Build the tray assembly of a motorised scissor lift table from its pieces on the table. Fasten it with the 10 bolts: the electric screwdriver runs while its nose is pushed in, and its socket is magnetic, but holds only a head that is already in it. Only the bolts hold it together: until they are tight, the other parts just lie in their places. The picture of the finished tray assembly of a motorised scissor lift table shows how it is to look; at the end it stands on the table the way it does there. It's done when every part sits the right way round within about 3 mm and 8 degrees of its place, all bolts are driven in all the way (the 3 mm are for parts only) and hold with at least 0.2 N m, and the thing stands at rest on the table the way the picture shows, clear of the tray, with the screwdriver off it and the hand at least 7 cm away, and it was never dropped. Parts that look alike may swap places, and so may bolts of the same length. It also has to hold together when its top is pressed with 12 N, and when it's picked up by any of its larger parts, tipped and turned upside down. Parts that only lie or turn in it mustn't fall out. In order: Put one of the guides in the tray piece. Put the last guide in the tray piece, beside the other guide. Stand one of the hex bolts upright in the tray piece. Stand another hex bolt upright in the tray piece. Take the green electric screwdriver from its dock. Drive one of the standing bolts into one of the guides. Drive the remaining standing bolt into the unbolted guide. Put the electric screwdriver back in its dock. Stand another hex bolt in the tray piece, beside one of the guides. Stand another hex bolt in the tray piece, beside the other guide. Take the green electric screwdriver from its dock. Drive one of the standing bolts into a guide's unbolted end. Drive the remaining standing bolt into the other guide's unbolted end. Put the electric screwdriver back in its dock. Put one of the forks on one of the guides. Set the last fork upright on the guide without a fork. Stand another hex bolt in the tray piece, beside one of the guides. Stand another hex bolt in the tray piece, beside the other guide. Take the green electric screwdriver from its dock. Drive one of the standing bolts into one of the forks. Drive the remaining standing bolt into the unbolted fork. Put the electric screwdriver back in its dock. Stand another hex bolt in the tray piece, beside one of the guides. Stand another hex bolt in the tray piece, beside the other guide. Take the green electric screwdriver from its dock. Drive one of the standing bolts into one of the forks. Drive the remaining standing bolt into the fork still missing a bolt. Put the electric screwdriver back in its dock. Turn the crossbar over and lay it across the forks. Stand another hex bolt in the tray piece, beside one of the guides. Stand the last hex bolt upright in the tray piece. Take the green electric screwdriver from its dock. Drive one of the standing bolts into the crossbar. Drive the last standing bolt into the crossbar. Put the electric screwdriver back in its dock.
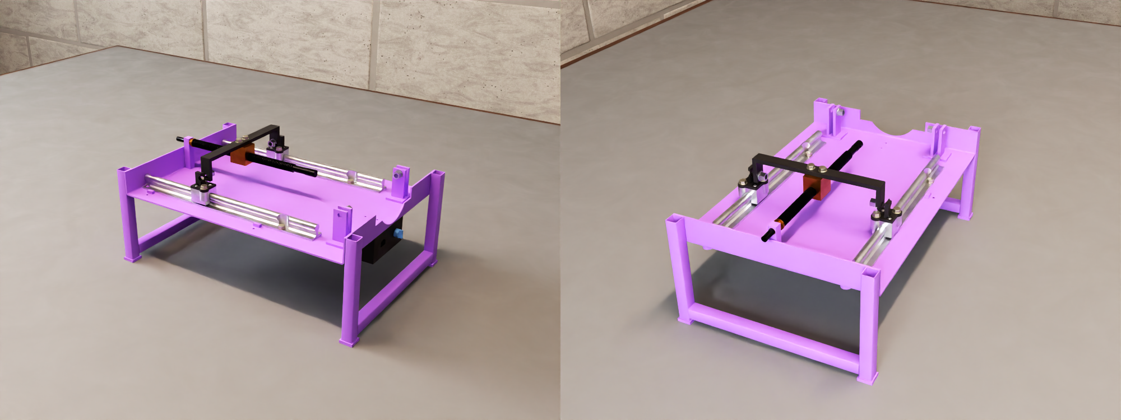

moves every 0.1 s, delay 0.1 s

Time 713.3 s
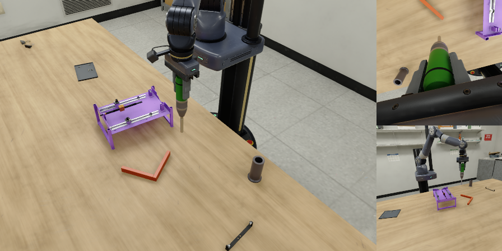C543 R503644438500600500442500581036e517549514

R547498481
R548498481
R550499481
R549499481
R549500481
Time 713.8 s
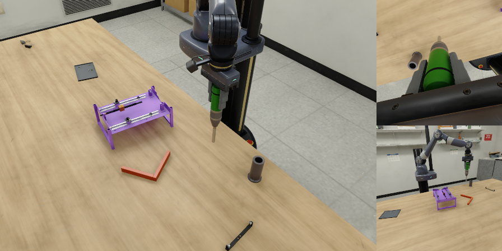C543 R530644427500600500442500581036e529556506

R549499481
R549499481
R546498482
R542499484
R531499488
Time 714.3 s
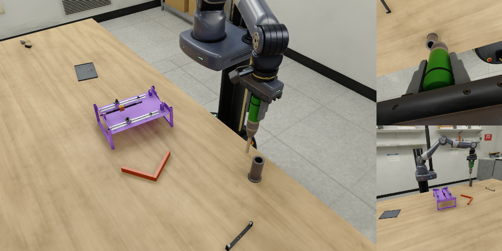C543 R555645416499600500442500581036e541570498

R518499494
R507498498
hold
R500498501
hold
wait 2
